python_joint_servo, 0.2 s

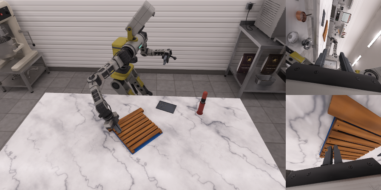R joints 120 123 -110 73 -86 73 128, 201 -704 65, 45 1 -89, -3 100 0, 6. L joints -10 33 5 115 123 -81 -166, 309 142 140, 0 -100 1, 0 1 100, 40. Torso joints 341. Base. Camera 584 -1324 987, -25 72 -65, 95 31 -1
right.servo_j([2.099, 2.155, -1.925, 1.279, -1.507, 1.278, 2.234])
right.gripper.move(0.006)
left.servo_j([-0.169, 0.575, 0.090, 2.004, 2.138, -1.411, -2.900])
left.gripper.move(0.040)
torso.move(0.341)
base.move(0.000, 0.000, 0.000)

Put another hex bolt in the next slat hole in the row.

right.servo_j([2.125, 2.164, -1.966, 1.231, -1.488, 1.235, 2.198])
right.gripper.move(0.000)
base.move(0.000, 0.000, -0.001)
